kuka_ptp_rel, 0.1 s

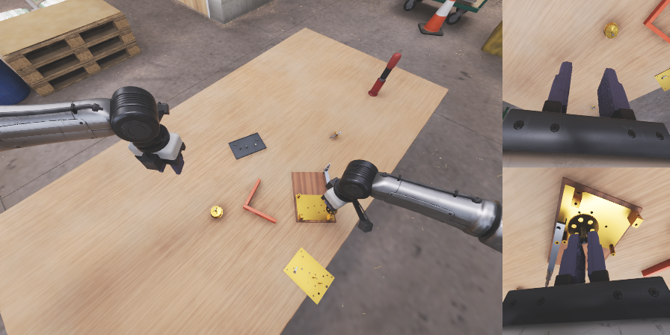R joints 81 46 -104 107 78 -72 26, 480 -218 116, 0 1 -100, -61 79 1, 8. L joints 110 54 -112 119 98 -80 -117, 450 249 293, 1 0 -100, 1 -100 0, 34. Torso joints 348. Base. Head 8 60. Camera 226 10 721, 50 7 -86, 14 -99 0

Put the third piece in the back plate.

R: PTP_REL {A1 0.02, A2 -0.11, A3 0.09, A4 -0.61, A5 0.21, A6 -0.15, A7 0.12}
R: GRIP(0.0)
L: PTP_REL {A1 0.02, A2 -0.03, A3 0.01, A4 -0.12, A5 0.02, A6 -0.02, A7 -0.09}
